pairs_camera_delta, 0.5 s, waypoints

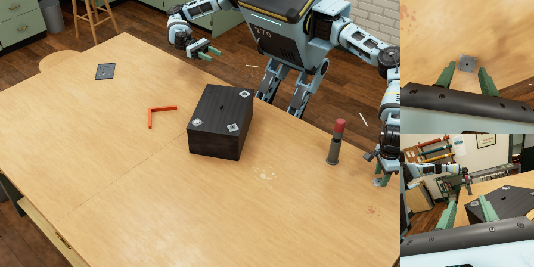R 61 -337 1807, 71 44 -55, -71 50 -50, 48. L 666 161 1532, 6 74 67, -3 -67 74, 50. Base. Camera 1210, -6 -74 -67

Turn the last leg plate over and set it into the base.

R: position x=+0 y=+0 z=+0 rotation rx=+0.0 ry=+0.0 rz=+0.0 | L: position x=+1 y=+13 z=+11 rotation rx=+0.0 ry=+0.0 rz=+0.0
